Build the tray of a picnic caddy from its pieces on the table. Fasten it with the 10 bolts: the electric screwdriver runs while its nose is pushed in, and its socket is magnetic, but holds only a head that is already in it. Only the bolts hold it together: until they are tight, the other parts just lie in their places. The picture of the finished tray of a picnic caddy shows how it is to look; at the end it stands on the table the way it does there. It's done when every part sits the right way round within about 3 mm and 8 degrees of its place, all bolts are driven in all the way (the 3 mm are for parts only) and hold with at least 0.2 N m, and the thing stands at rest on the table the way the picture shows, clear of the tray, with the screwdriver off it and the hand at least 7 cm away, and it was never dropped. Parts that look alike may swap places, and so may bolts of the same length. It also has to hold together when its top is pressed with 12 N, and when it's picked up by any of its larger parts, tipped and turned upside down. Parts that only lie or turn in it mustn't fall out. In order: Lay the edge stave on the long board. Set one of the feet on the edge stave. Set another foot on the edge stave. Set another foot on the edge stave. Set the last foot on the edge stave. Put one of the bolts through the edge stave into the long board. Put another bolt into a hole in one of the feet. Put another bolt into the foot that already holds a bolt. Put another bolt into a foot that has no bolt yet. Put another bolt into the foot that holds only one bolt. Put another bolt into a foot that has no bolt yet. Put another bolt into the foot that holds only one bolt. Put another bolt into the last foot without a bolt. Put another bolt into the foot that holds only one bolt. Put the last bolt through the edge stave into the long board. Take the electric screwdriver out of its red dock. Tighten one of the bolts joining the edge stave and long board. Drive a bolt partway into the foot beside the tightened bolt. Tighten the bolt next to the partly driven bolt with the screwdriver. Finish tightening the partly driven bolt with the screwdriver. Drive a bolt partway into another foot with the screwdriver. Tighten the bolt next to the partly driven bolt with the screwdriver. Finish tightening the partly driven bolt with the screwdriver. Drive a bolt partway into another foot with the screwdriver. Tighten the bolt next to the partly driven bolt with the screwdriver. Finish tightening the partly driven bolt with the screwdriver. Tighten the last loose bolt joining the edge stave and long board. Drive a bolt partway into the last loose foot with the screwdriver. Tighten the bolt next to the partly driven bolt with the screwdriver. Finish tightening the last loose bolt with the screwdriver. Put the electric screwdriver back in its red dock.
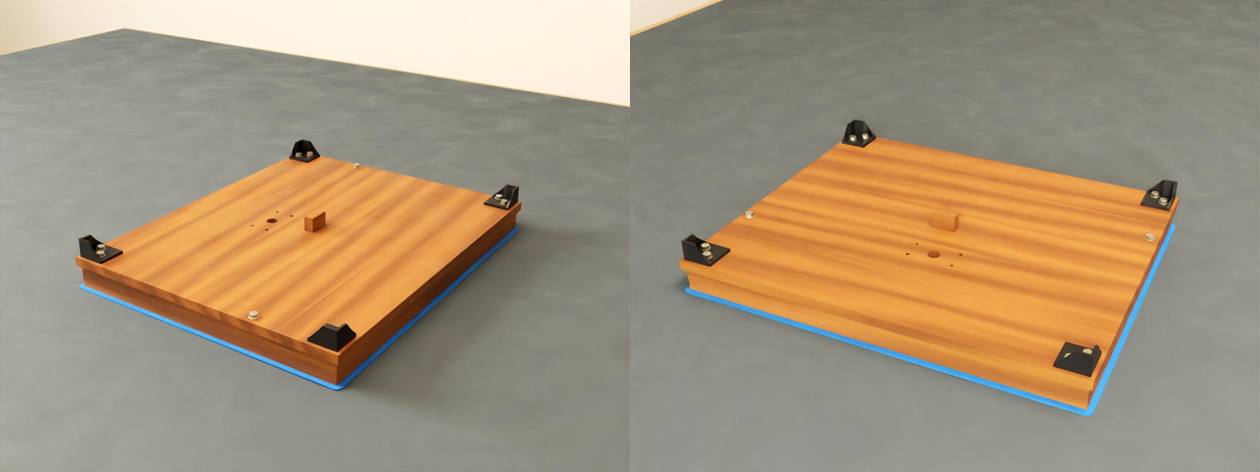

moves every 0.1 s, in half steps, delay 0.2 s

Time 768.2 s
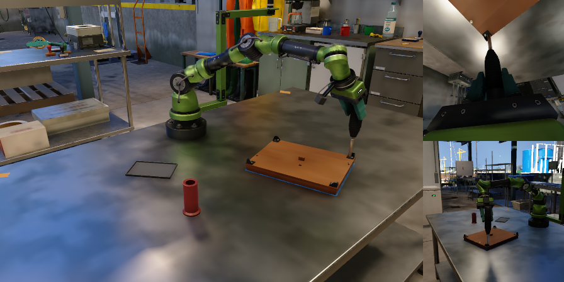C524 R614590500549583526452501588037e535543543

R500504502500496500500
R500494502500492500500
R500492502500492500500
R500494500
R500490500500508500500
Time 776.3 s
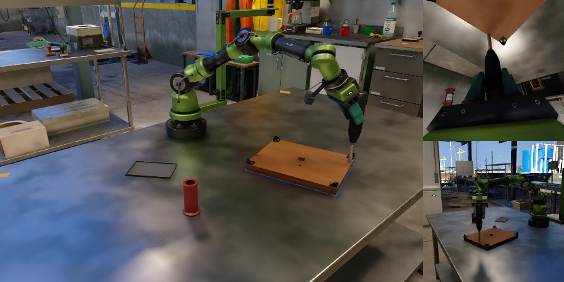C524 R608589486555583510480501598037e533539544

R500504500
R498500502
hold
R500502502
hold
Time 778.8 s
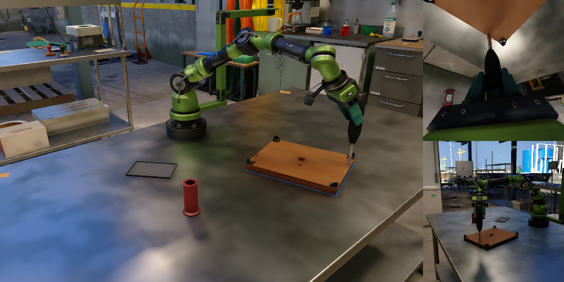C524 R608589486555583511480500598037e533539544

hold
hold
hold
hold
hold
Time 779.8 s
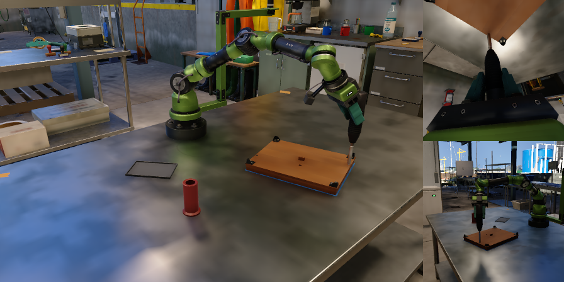C524 R608590486555583511480500598037e533539544

hold
hold
R500510500
hold
hold
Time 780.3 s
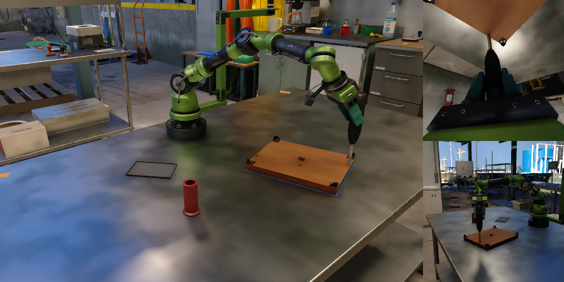C524 R608590486555583511480500598037e533539544

hold
R500510502
hold
hold
hold
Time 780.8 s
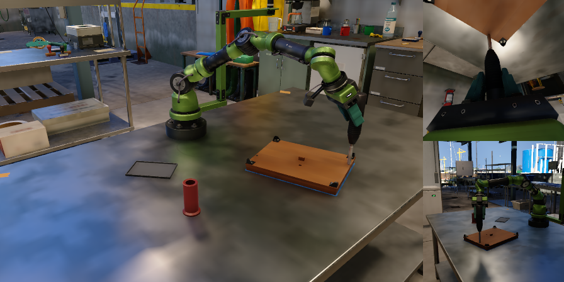C524 R608590486555583511480500598037e533539544

hold
hold
R500510500
hold
hold
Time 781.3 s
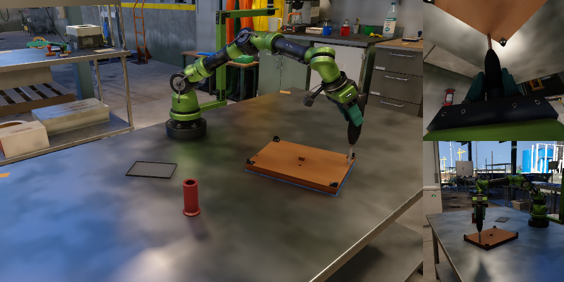C524 R608590486555583511480500598037e533539544

hold
hold
R502510500
hold
hold
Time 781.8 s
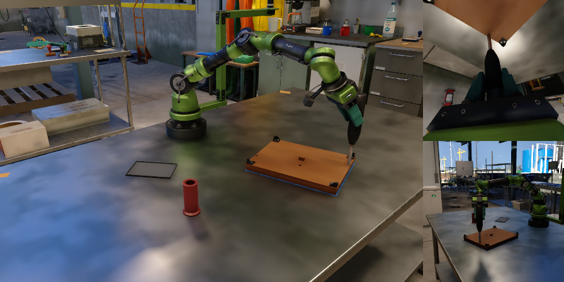C524 R608590486555583511480500598037e533539544

hold
R500510502
hold
hold
R500510500
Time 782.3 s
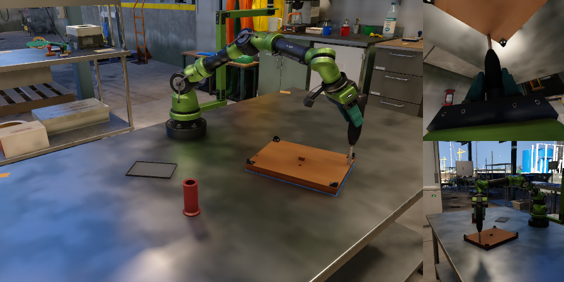C524 R608591486555583511480500598037e533539544

R500512500
hold
hold
hold
hold
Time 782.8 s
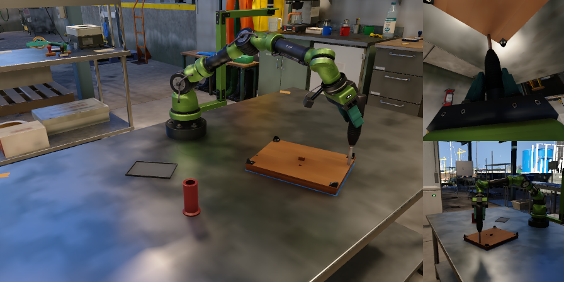C524 R608591486555582511480500598037e533539544

hold
hold
hold
hold
hold
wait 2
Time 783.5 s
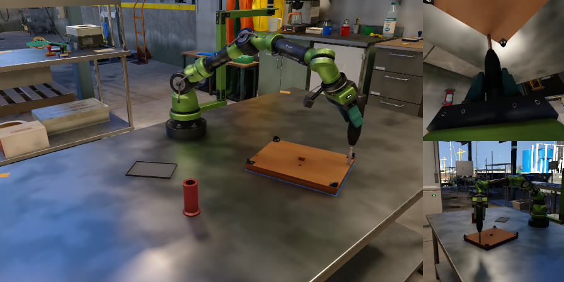C524 R608591486555582511480500598037e533539544

R500504502500496500500
R500494502500492500500
R500492500500492500500
R500492500
R500490500500506500500
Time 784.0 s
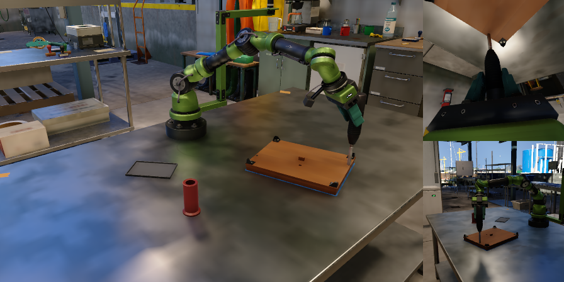C524 R608590486555583513477500597037e533539543

R500486502500518500500
R500480502
R500480500500498500500
R500482498500492500500
hold
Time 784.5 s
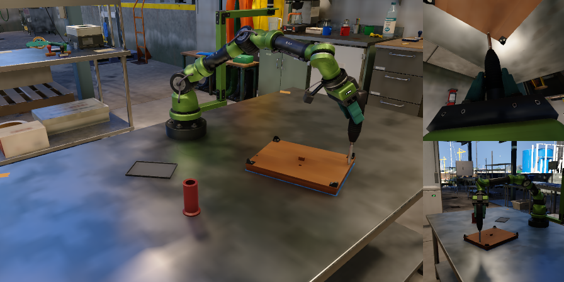C524 R608587486555583509483500599037e533538545

hold
R500498500500500498500
hold
hold
hold
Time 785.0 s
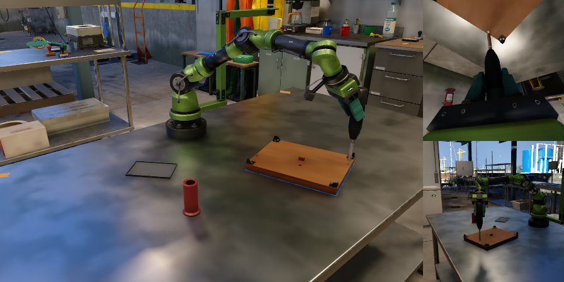C524 R608586486555583511480500598037e532538544

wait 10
R498490498500502500500
R493474493500510500500
R482462479500522498500
R465468456500538498500e494478522
R447478439502550500500
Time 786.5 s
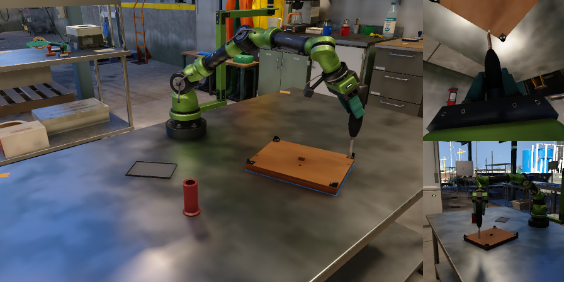C524 R606582484556583506489501599037e531535545

R440486434502554500500
R440492434500554500500
R443500440500552500500
R454510452500544498500
R471522469500530498500
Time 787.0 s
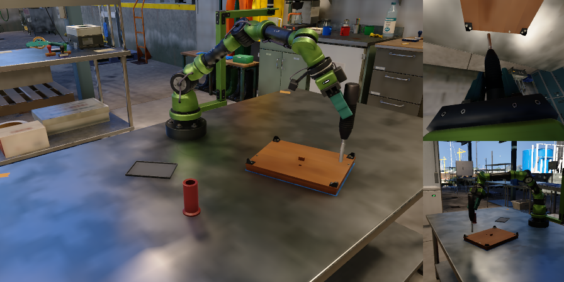C524 R591579467552582479538500593037e530531550

R487526486500516500500
R495516495
R500506498498502500500
hold
R500498502
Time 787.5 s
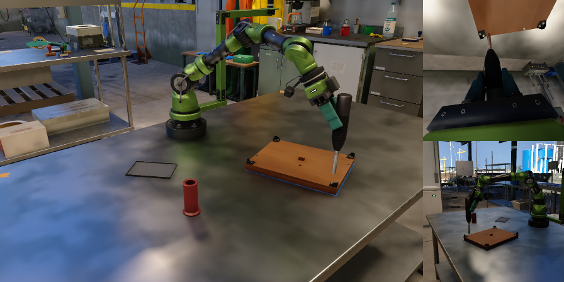C524 R587584462549582470552500586037e532533552

hold
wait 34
R498498498499500496500
R487502494492500489500
R476506491487500484500
R478506492487500486500
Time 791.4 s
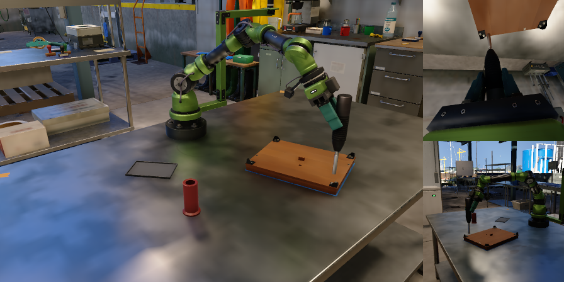C524 R587584462549582470552500586037e532533552

R487506494492500491500
R494504499
R496504501498500498500
R500502500
hold
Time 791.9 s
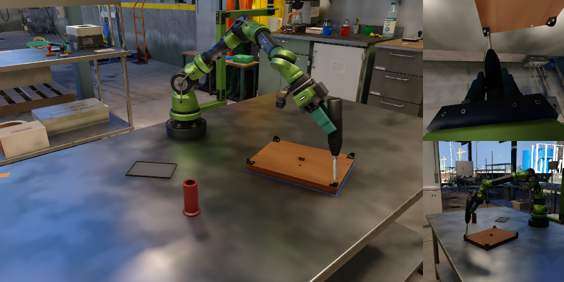C524 R582586460557573463552502586037e531529555

hold
R500500500
hold
hold
hold
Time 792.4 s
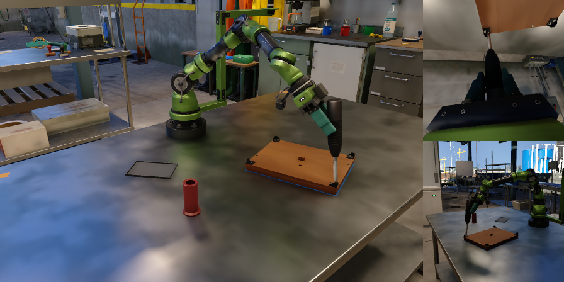C524 R583587460557573463552503586037e531530555

R500498500500500498500
R500500498
hold
R500500500
R500502500
R500502500
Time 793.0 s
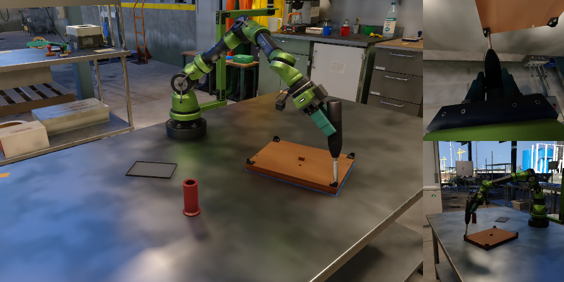C524 R583587460558573463552503586037e531530555

R500500500
R500500500
R498500500
hold
hold
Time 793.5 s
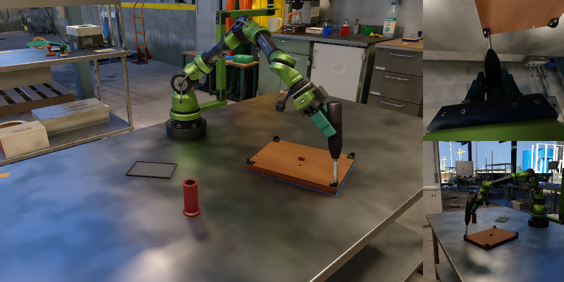C524 R583588460558573463552503586037e531530555

R500498500
hold
R500500500
R502502500
R502504500
R502506500
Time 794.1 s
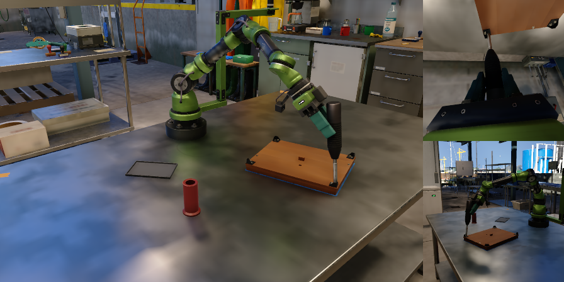C524 R582589460558573463552502586037e531530555

hold
hold
R500500500
R500496500e507506503
hold
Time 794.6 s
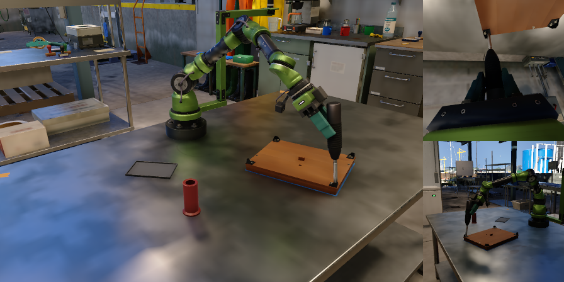C524 R582589460558573463552502586037e531530555

hold
hold
hold
hold
R502496498
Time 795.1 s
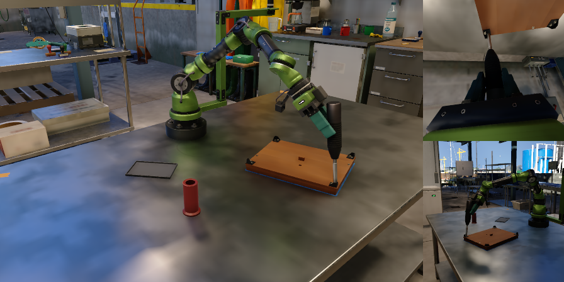C524 R582589460558573463551503586037e532531555

R509496492505500503500
R515496485510500510500
R521496482511500512500
R519498484511500512500
R512506489505500507500
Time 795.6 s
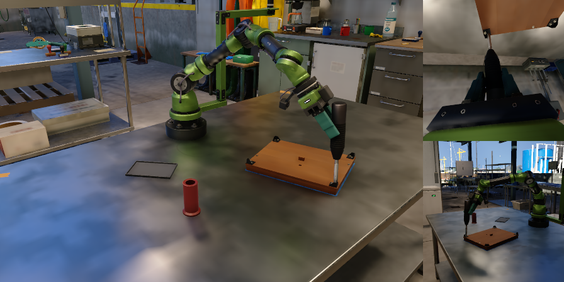C524 R585588458552579468551500586037e533535549

R503512495
R500512498
hold
hold
hold
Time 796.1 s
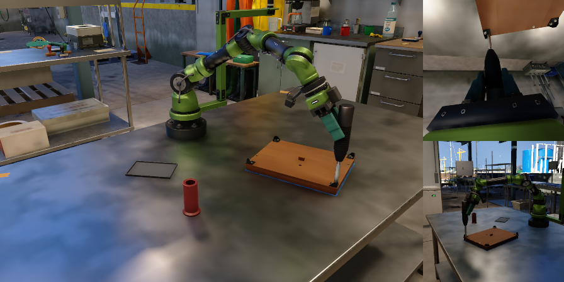C524 R587589456550582471552499586037e533537546

hold
hold
hold
hold
hold
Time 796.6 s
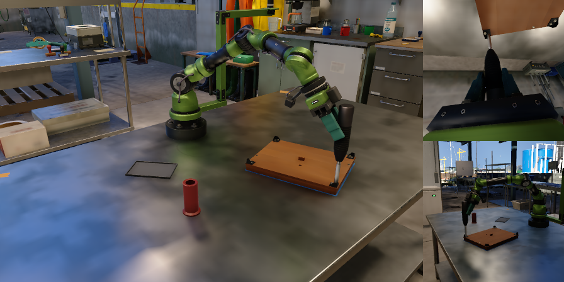C524 R587589456549582471551499586037e533537546

hold
hold
hold
hold
hold
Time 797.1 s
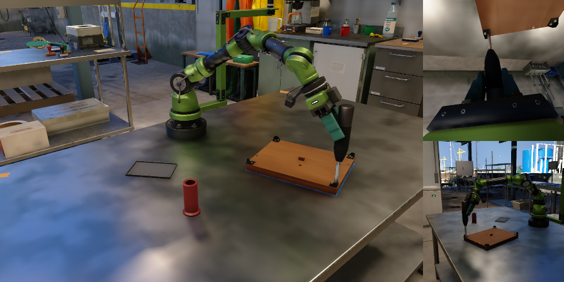C524 R587589456549582471551499586037e533537546

R502502500
R502498500
hold
R500500500
hold
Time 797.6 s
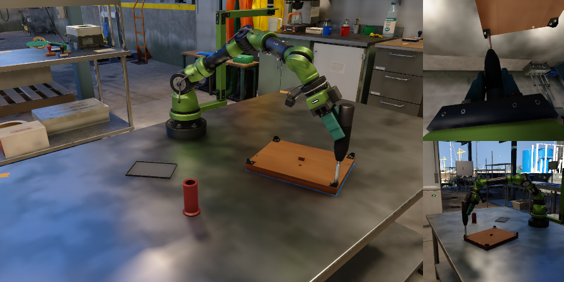C524 R587589456549582471551500586037e533537546

hold
R502500498500500500500
hold
R500498500
R500492502
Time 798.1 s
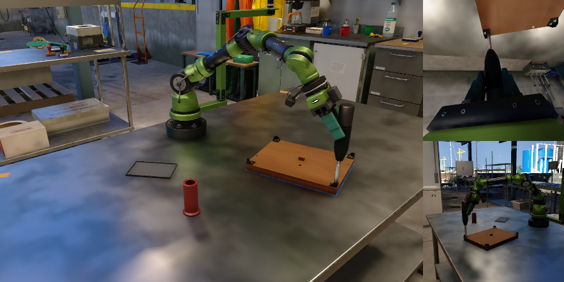C524 R587589456549582471551499586037e533537546

R500484502
R500474500
R500472508
R500482522
R500492529
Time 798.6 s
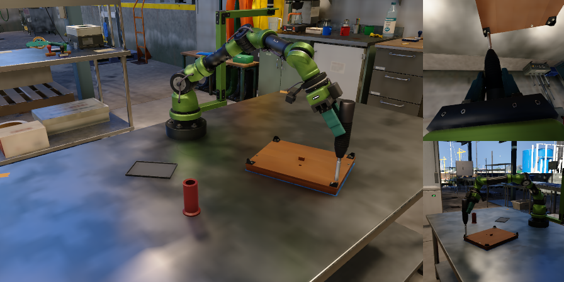C524 R587586457549582471552500586037e532536546

R498496521
R500496512
R502496508
hold
R500498500500500500500
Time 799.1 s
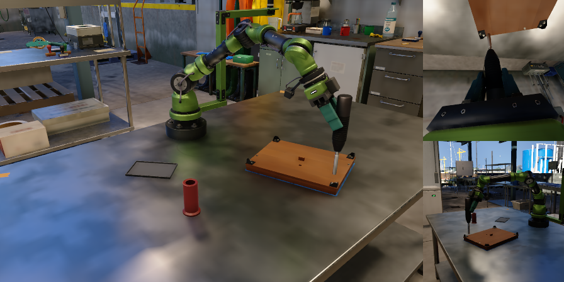C524 R587584462549582471551500586037e532533552

R500498500
hold
hold
hold
hold
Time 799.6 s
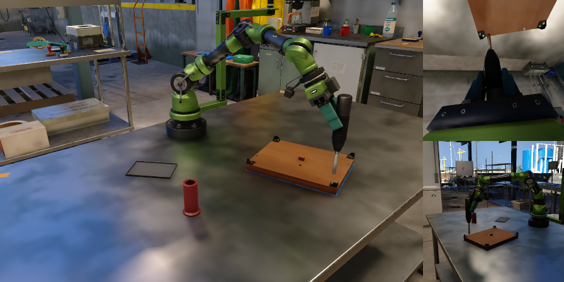C524 R587584462549582471552500586037e532533552

hold
hold
hold
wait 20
R499498496
R502498479
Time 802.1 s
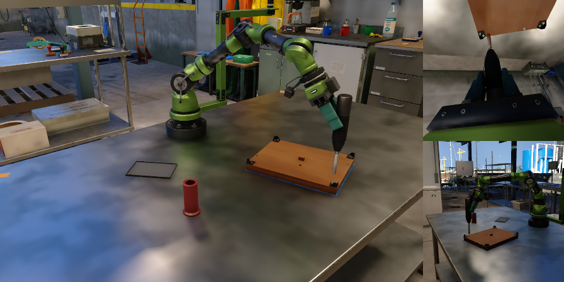C524 R587584462549582471551500586037e532533552

R507500462
R511500453
R510500457
R505504475
R500506492
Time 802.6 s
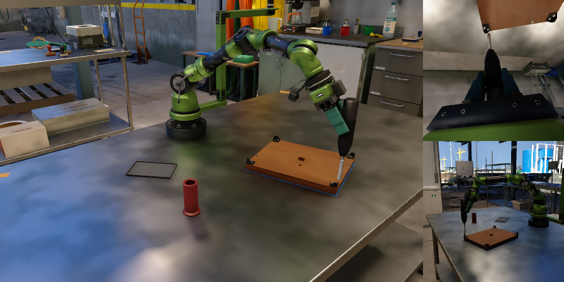C524 R589585454549582471551500586037e532538544

R500510500
R498514502
R496512503
R496506503
R496502501
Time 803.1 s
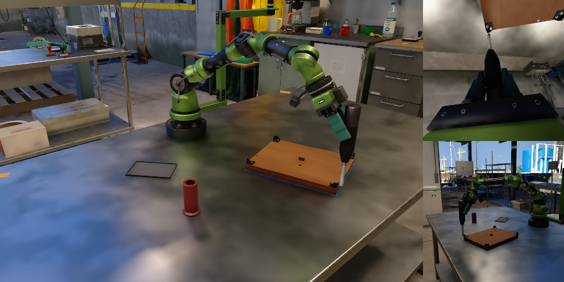C524 R589588452549582471552500586037e532540541

hold
R498496500
hold
R498498502
hold
hold
